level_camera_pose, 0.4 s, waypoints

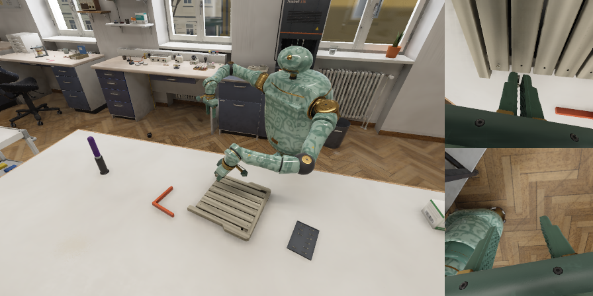R -78 672 1335, 0 100 0, -62 0 78, 58. L -11 745 780, -32 92 25, -61 0 -79, 6. Base. Camera 823, 0 58 81, 100 0 0
R480668584500600500438500578058 L497686445468592525439500421006 B500500500

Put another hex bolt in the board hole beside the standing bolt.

R481668584 L496690446467591525440500420000
